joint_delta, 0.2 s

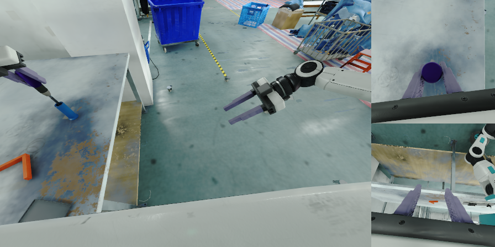R joints 87 69 -101 95 139 -62 96, 448 -219 160, 0 77 -64, -100 0 0, 60. L joints 72 49 -39 50 51 -79 8, 660 578 225, 48 16 -86, 31 -95 0, 37. Torso joints 345. Base. Head -6 54. Camera 143 -7 544, 58 -6 -81, -10 -99 0

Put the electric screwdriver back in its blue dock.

R500501500500500500500500 L483504503508502510504464 B500500500
